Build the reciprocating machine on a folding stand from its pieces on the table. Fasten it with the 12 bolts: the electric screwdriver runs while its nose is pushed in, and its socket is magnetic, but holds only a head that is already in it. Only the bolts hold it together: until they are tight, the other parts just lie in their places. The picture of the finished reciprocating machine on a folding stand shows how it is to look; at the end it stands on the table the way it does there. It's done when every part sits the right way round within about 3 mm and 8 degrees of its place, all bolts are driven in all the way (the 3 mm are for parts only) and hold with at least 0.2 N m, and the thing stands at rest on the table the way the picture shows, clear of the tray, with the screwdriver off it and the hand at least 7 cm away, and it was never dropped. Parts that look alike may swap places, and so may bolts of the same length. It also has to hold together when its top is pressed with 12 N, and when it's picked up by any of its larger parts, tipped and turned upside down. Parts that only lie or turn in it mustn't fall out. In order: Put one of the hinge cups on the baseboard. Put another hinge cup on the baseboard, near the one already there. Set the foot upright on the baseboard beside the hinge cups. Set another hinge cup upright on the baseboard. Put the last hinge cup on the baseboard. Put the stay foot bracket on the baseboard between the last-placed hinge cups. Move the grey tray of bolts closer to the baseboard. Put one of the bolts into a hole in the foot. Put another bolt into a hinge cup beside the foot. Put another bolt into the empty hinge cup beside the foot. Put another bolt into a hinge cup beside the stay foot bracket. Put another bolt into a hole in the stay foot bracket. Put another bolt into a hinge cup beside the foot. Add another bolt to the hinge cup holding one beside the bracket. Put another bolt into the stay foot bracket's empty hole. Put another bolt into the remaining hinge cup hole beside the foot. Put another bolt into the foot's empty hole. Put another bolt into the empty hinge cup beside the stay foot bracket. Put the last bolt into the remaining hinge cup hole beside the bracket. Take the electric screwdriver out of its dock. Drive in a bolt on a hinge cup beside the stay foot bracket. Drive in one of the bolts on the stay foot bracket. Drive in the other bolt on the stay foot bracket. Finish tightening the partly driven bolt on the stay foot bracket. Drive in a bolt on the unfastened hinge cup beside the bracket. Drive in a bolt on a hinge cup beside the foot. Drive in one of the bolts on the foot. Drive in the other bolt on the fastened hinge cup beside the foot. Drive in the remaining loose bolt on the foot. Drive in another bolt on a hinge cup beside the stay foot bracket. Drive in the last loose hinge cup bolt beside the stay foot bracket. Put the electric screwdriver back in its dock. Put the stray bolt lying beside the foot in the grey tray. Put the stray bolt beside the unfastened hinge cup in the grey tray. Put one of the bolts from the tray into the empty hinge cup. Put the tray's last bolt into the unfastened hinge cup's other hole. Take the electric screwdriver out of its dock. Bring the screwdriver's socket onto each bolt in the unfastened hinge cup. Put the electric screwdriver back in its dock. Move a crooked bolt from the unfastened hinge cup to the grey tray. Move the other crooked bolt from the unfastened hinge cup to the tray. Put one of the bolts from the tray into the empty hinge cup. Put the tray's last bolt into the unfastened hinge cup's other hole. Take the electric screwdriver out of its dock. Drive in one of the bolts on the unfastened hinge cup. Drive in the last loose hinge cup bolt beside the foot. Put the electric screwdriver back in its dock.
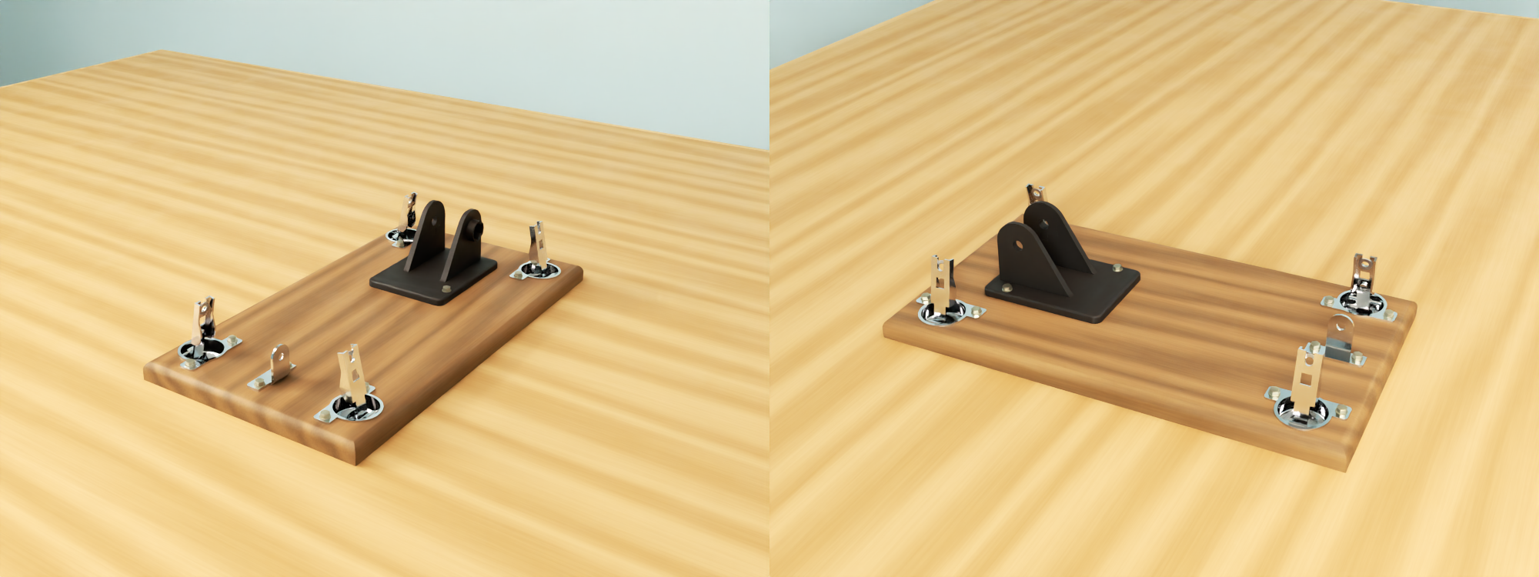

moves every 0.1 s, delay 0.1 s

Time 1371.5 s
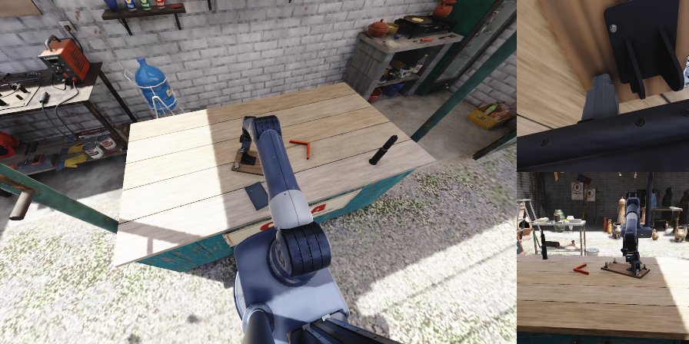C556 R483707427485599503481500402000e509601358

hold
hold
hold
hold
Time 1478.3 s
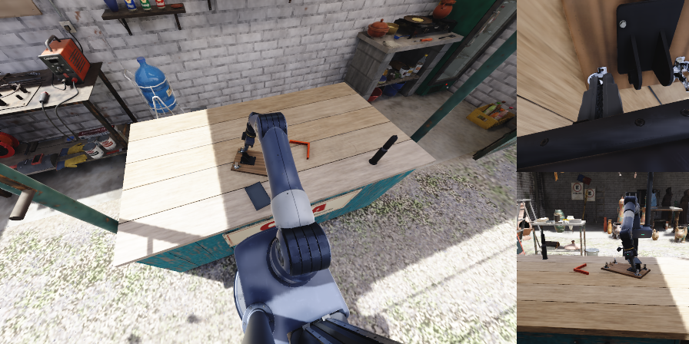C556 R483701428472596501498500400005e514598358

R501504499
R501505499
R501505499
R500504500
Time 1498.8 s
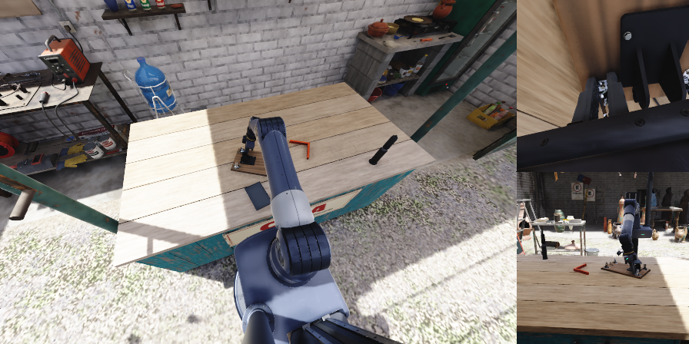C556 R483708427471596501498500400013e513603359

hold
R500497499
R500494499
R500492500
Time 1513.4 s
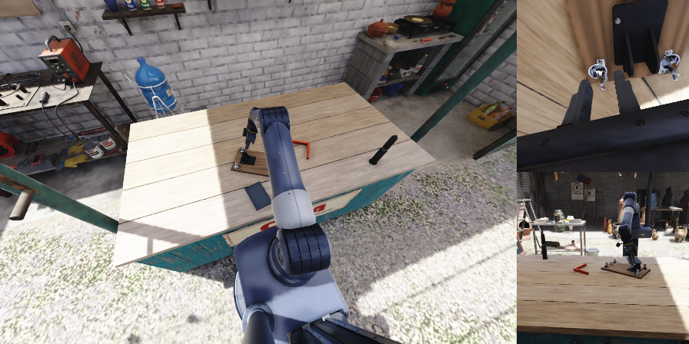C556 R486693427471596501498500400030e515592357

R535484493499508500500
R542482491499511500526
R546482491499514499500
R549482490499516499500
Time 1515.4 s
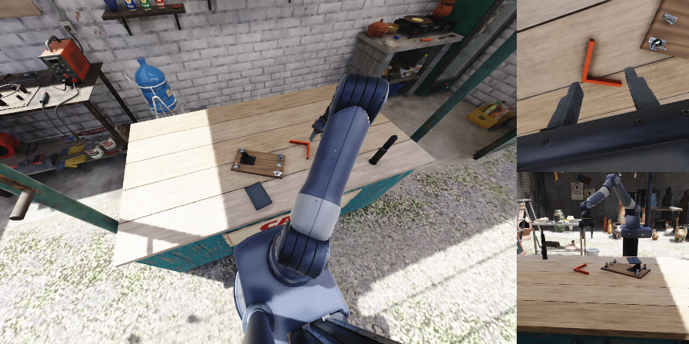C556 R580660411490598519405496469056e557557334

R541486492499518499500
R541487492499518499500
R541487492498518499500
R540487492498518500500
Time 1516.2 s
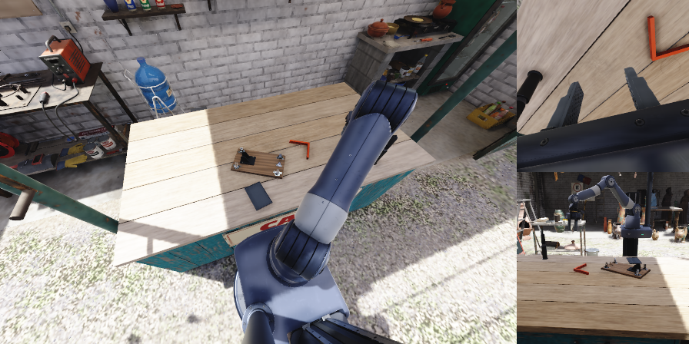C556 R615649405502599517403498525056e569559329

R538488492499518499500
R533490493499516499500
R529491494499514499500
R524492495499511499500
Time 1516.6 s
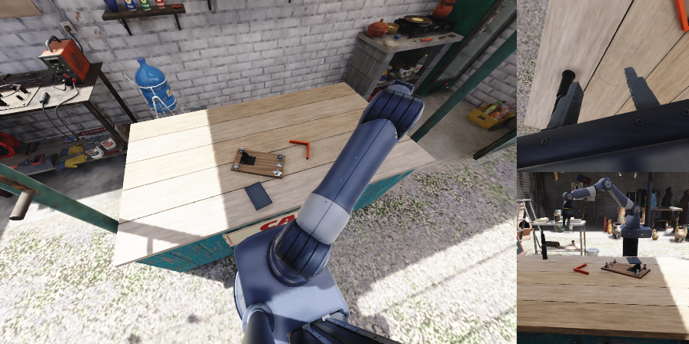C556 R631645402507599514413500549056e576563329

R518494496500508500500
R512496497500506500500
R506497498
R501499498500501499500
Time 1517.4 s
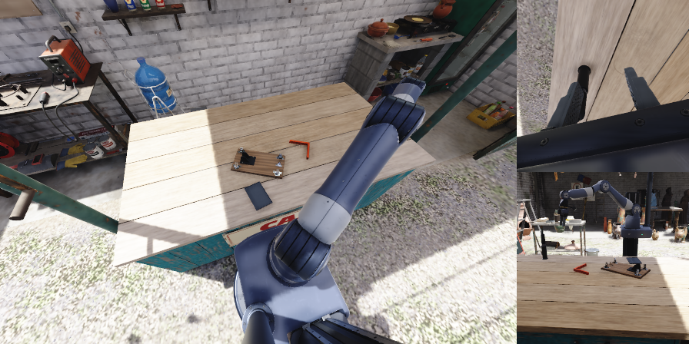C556 R639642400510599512419500559056e580568329

B500488500
B500474500
B500460500
B500450500
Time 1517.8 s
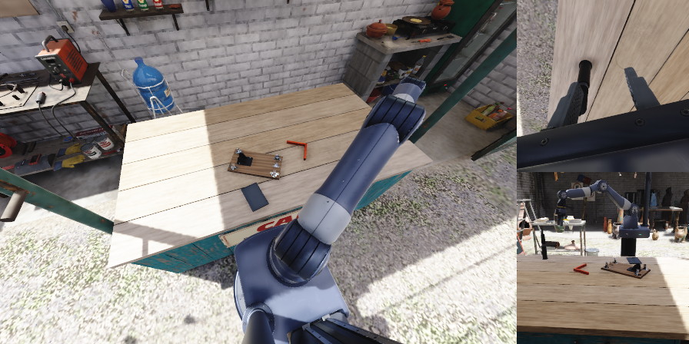C555 R638635408510599512419501559056e577561336

B501444500
B501444500
B500447500
B500455500
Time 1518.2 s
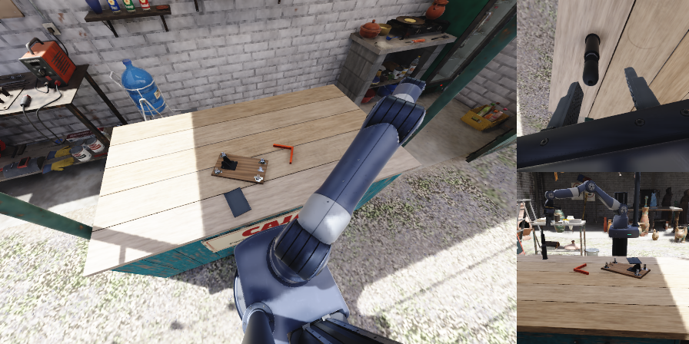C555 R636640403510599512421500561056e572565332

B500466500
B500481500
hold
hold
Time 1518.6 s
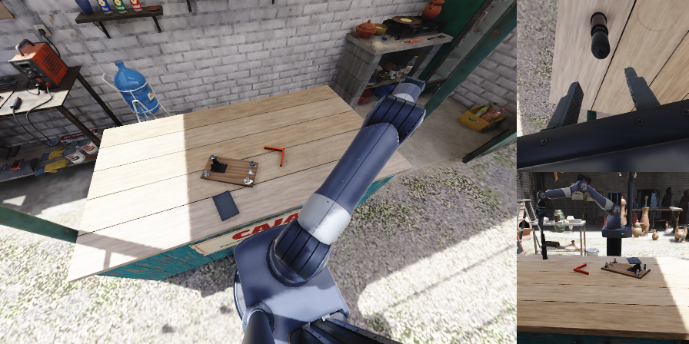C555 R634640404510599512420500560056e574565333

hold
hold
hold
R499499499
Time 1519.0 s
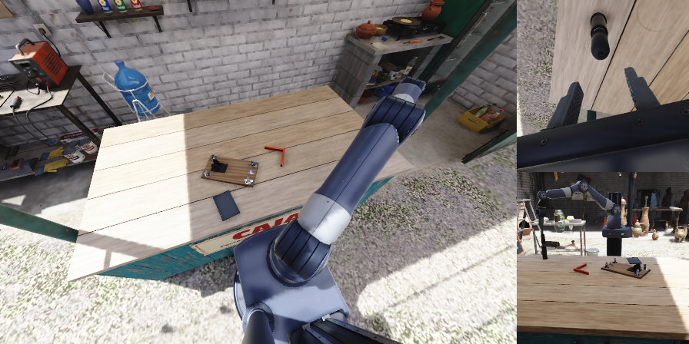C555 R635640404510599512420500560056e575565333

hold
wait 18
R499500499
R499505500
R498511500
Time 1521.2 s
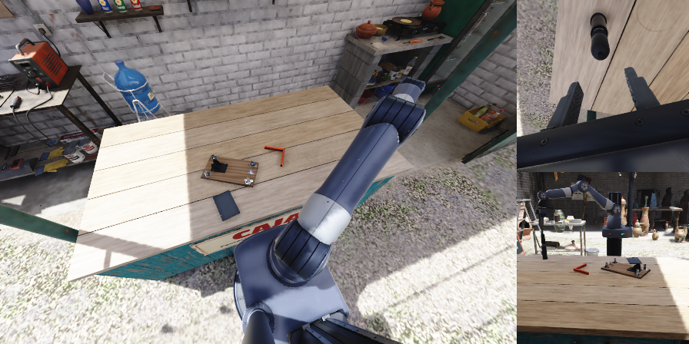C555 R635641404510599512420500560056e575565333

R498516500
R498517500
R499515500
R499510500
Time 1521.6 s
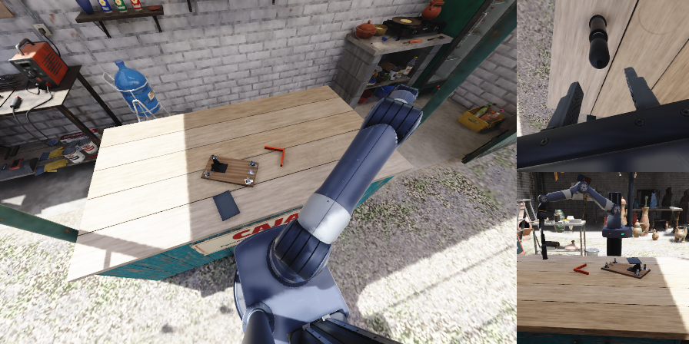C555 R634648404510599512420500560056e576567334

R499505499
R499501499
hold
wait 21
R499505499500500500494
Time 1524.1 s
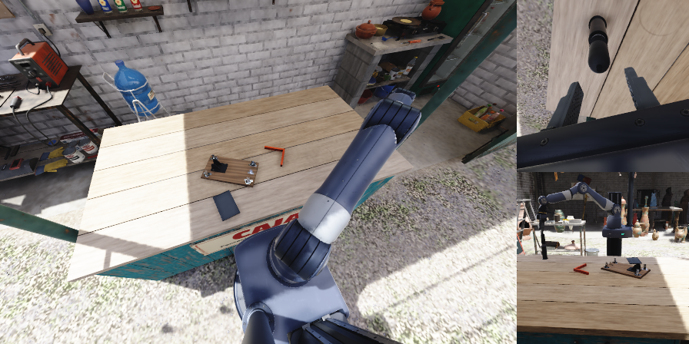C555 R634650404510599512420500560056e576568335

R500520498
R500532498500500501500
R500533498
R499529498
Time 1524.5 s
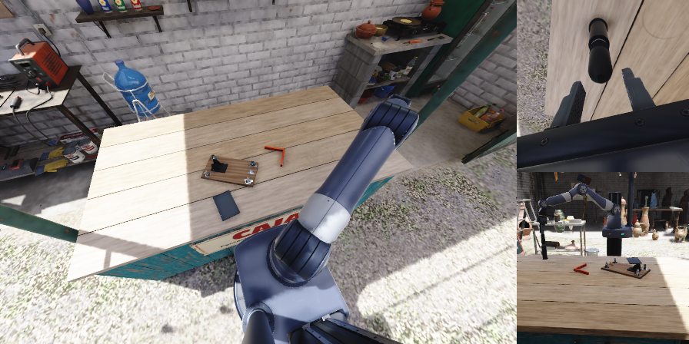C555 R635658404509599512420500560050e578571336

R499524498500500500500
R499521499
R499516499
R499512499
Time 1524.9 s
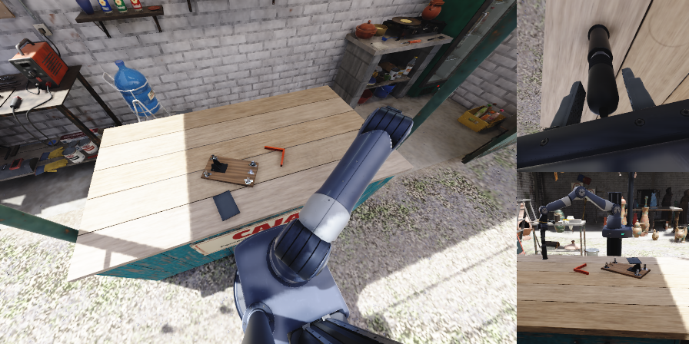C555 R634670404508599512420500560050e579577338

R499509499
R500506499
hold
hold
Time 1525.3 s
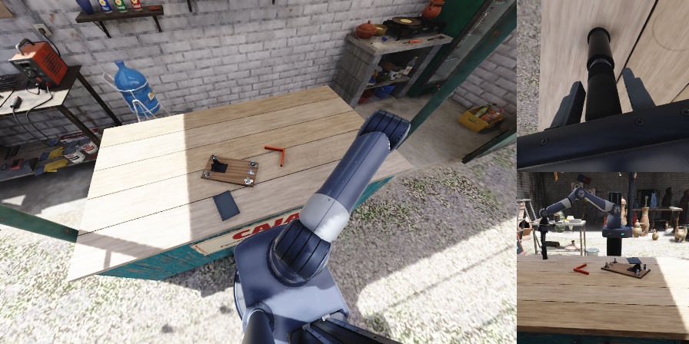C555 R635675404508599512420500560050e580579338

R499499500500500500460
R499499500500500500460
R499499499500500500460
R499499499500500500462
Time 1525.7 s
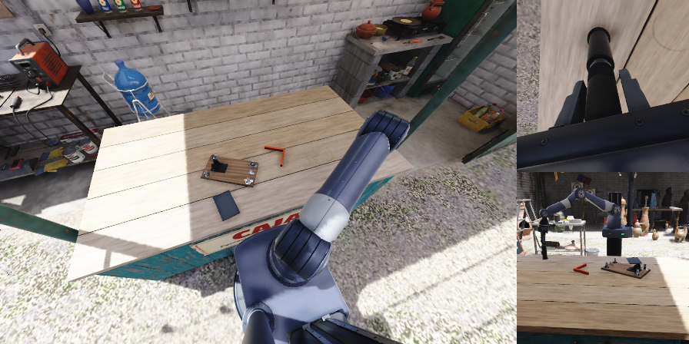C555 R634675404508599512420500560038e580579339

R499499499
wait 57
R499498499
R499496499
R499493499
R499487499
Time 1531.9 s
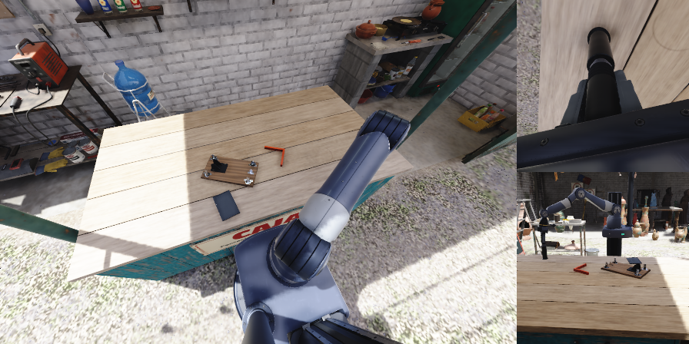C555 R634674403508599512420500560032e580579338

R499481499
R499476499
R500471499
R500466499
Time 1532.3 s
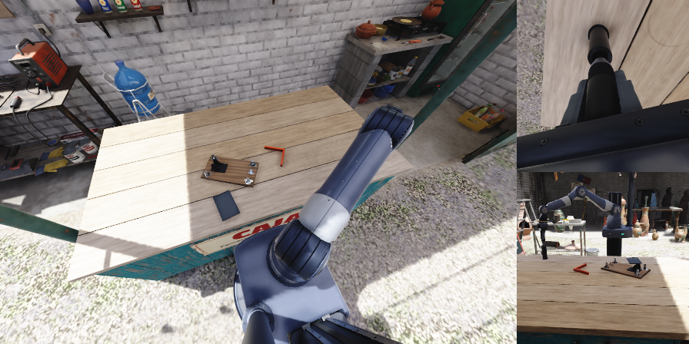C555 R634666404508599512420500560032e579575337

R500461499
R500459499
R495461500
R478469501500499500500
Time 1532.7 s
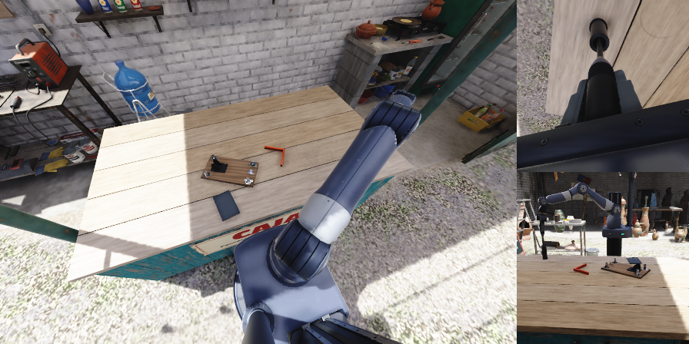C555 R635650404508599512420500560032e577569335

R462480503500498500500
R452487504500496500500
R448492503500494500500
R446496503500492500500
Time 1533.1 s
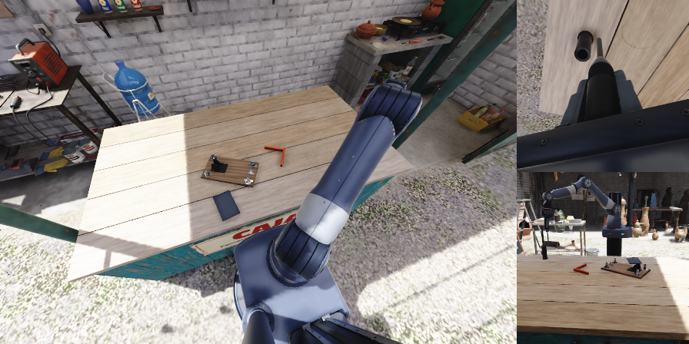C555 R618642405508599512417500556032e568558333

R447497503500492501500
R447498504500491501500
R447499504500491500500
R447500504500491500500
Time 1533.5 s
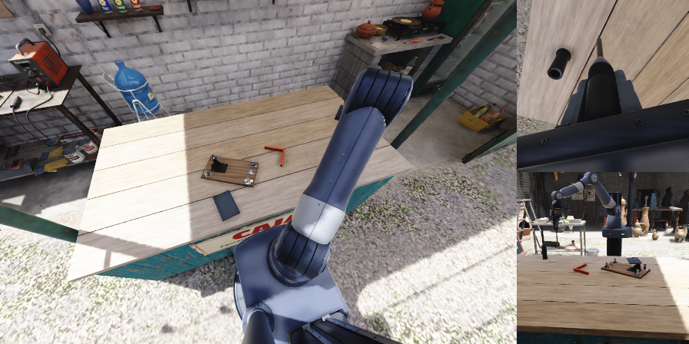C555 R594642407506599513411500545032e556549331

R446500504500490500500
R446501503500490501500
R445502503500490501500
R446503503500490500500
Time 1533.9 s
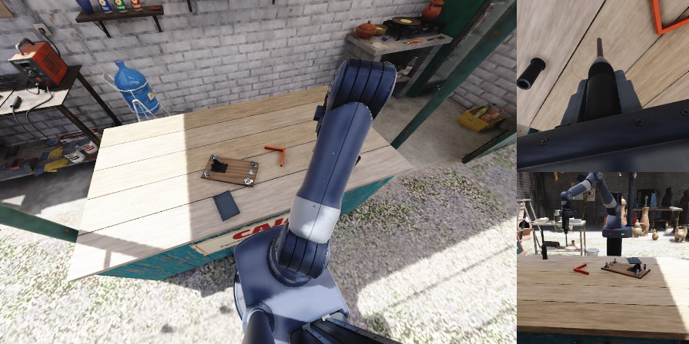C555 R571643409504599514405500531032e546545330

R448502503500490500500
R447502503500489501500
R448502503501490501500
R447503504501490500500
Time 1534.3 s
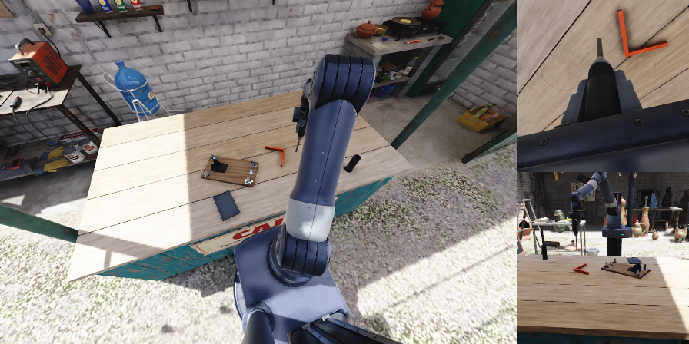C556 R545645406501599514401499513032e535544325

R448503504500489500500
R449503504500489500500
R448503504500490501500
R448503503500490501500
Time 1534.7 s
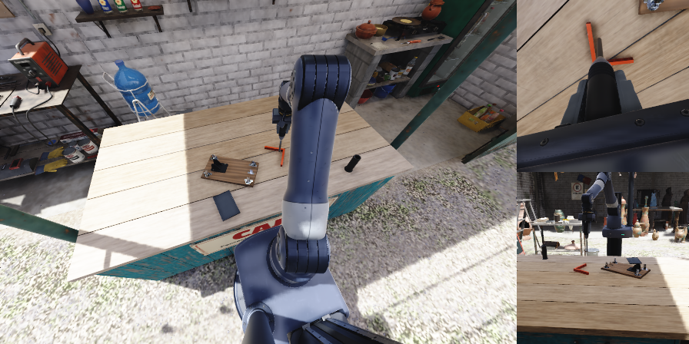C556 R522647407500599515400500497032e526544326

R448503502500489500500
R449503502500489500500
R449504503500490501500
R448506504500490501500
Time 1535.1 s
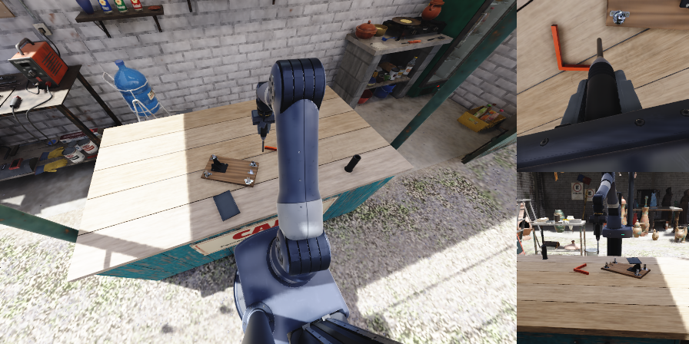C556 R499649408497599514402500481032e516547328

R448505504501489500500
R448505503501489500500
R449505503500490500500
R449505503500490501500
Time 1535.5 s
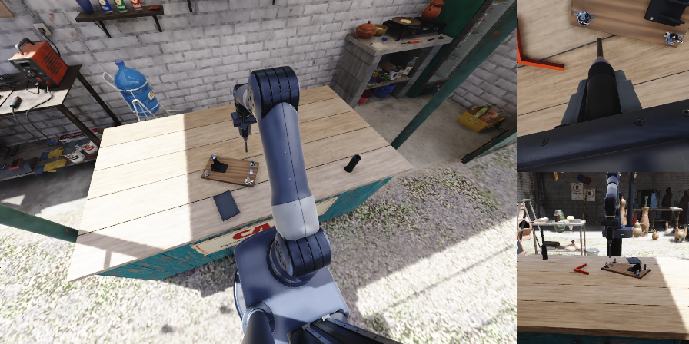C556 R476653409495599514406500466032e505552331

R447506503500490501500
R449506503501491500500
R449507503501491500500
R453507503500492501500
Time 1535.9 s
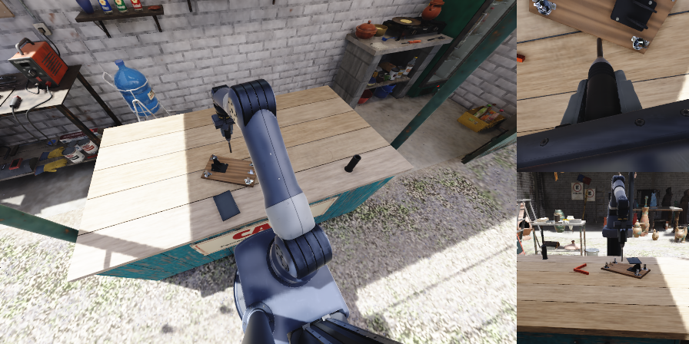C556 R453656410493599513412500453032e494561334

R459507503500493501500
R467506503501495500500
R474505502501497500500
R482505501500498501500
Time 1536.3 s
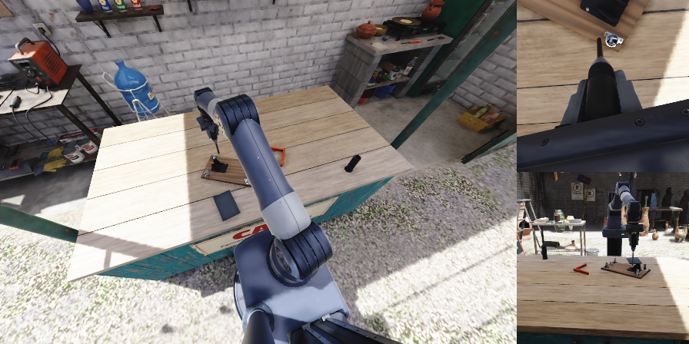C556 R435660411492599513417500445032e484572336

R489504500
hold
R500499499
hold
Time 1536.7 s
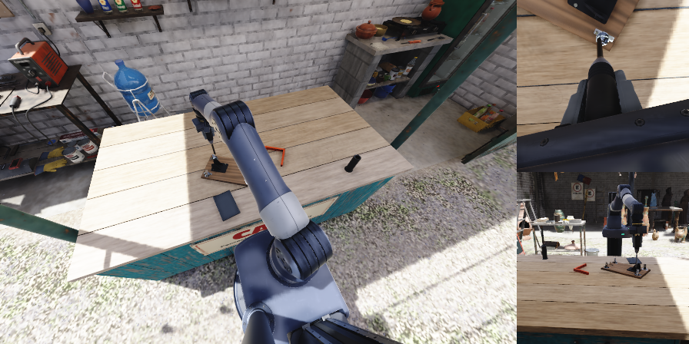C556 R431662412491599512417500444032e481577337

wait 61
R502499499
R503502499
R504506499
R503509499
R502510499
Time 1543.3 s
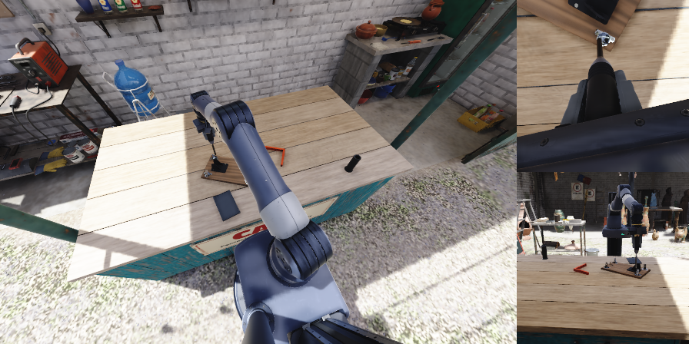C556 R432663412491599512417500444032e481577338

R501510499
R501508500
R501506500
R501505499
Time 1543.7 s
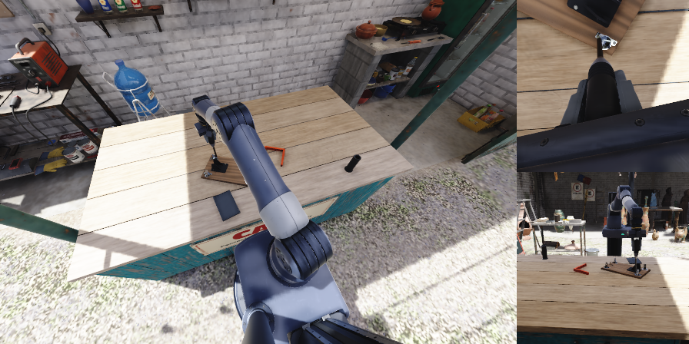C556 R432668412491599512417500444032e481579338

R501503499
R501501499
hold
hold
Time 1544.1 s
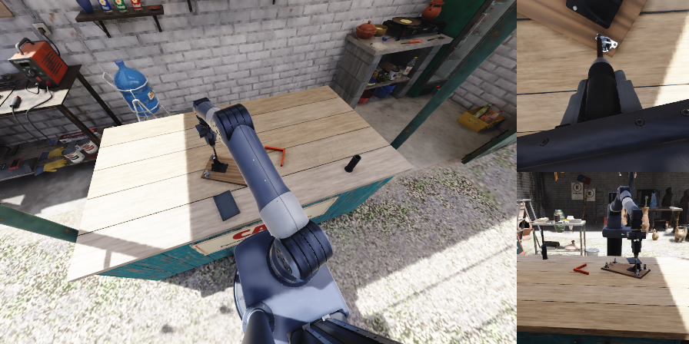C556 R432671412491599512417500444032e480580339

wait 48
R502499499
R503499499
R503499499
hold
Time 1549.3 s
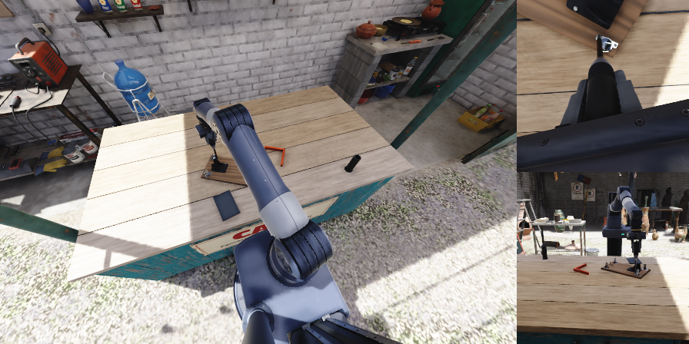C556 R432671412491599512417500444032e481580339

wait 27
R501499500
hold
R501500499
R501500499
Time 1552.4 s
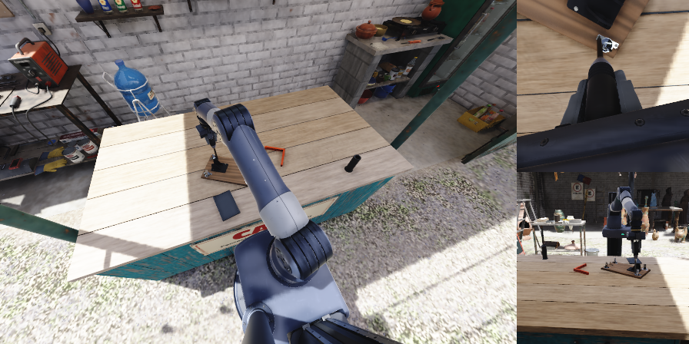C556 R432671412491599512417500444032e481580339

R501500499
R501500499
R501502499
R501503499
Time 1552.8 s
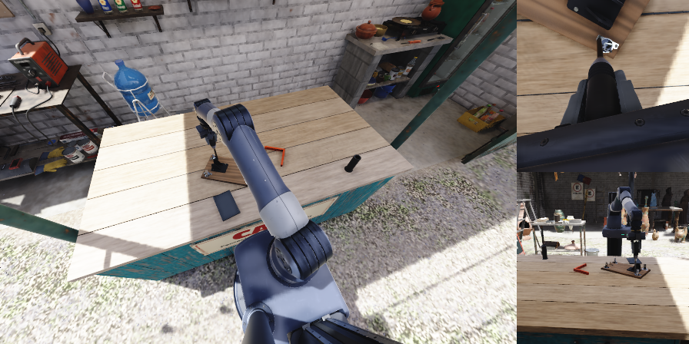C556 R432672412491599512417500444032e480580339

R501504499
R501504499
R501504498
R501504498
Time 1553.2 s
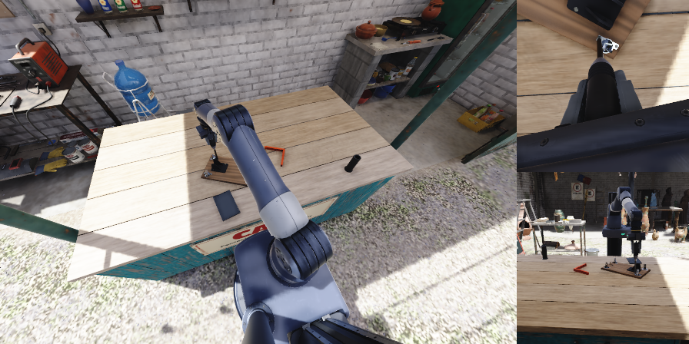C556 R432672412491599512417500444032e480581339

R501504498
R502504498
hold
hold
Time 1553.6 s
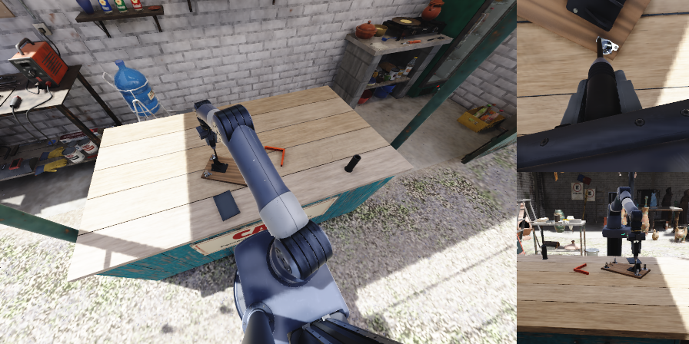C556 R432673411491599512417499444032e480580339

R501502498
hold
hold
hold
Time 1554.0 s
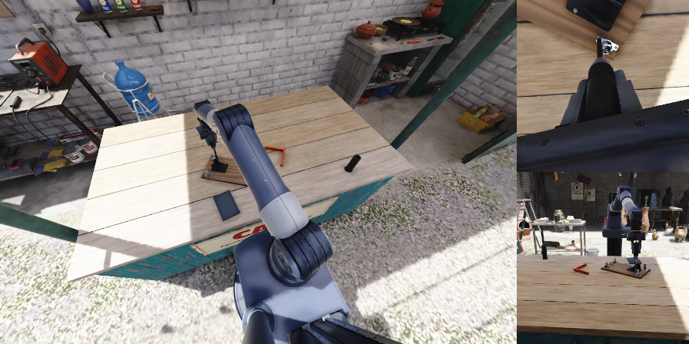C556 R432673411491599513417500444032e480580339

hold
hold
hold
hold
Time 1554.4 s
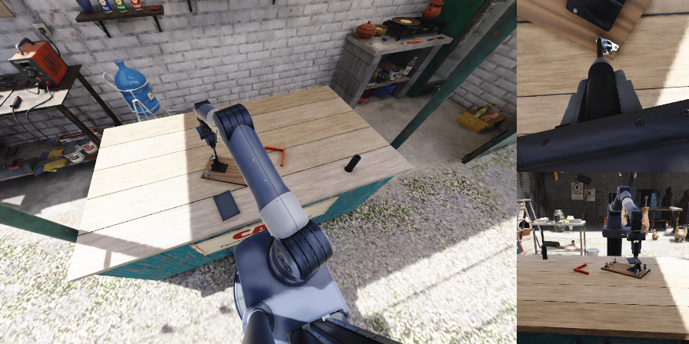C556 R432673411491599513417500444032e480580339

hold
hold
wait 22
R501503498
R501504498
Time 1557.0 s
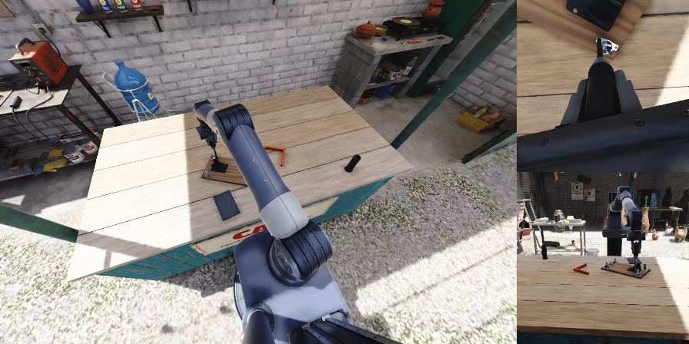C556 R432673411491599513417500444032e480580339

hold
R502504499
hold
R501505498
